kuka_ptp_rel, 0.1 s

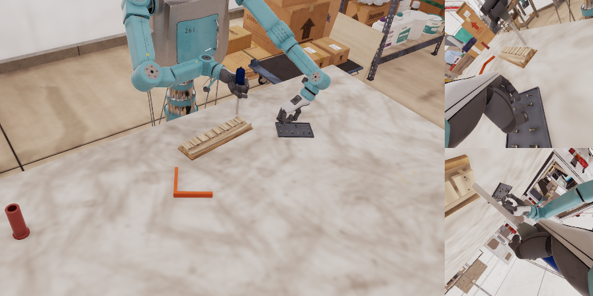R joints 60 21 -101 116 -39 -82 5, 487 -13 177, 94 -33 -6, 33 94 -3, 0, tips 37 64 102, 19 34 73, 5 33 72. L joints 66 12 -41 30 78 -82 -96, 575 163 27, 0 0 -100, 15 99 0, 2, tips 18 -34 106, 19 -59 108, 6 -44 74. Torso joints 291. Base. Camera 1548 -922 1060, -61 47 -64, 57 82 6

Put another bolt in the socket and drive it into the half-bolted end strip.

L: PTP_REL {A1 -0.33, A2 -0.38, A3 0.08, A4 -0.97, A5 -0.12, A6 0.68, A7 -0.75}
L: GRIP(1.9)
